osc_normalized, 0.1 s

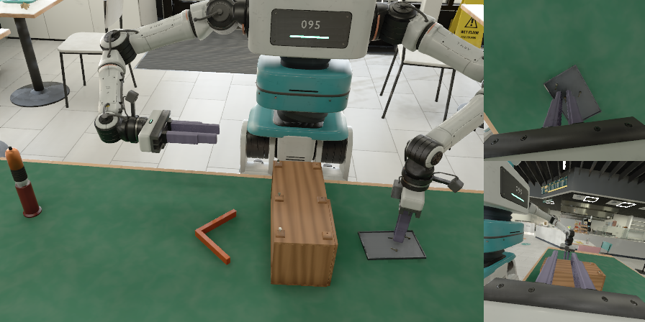R 386 -220 267, 0 100 0, 100 0 0, 34. L 429 264 25, 0 0 -100, 97 -24 0, 12. Base. Camera 1275 -68 813, -82 -8 -57, -10 99 1

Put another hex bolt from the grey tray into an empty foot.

[0.000, 0.000, 0.000, 0.000, 0.000, 0.000, 0.47, 0.000, 0.001, -0.008, 0.000, 0.000, -0.008, 0.81, 0.000, 0.000, 0.000]
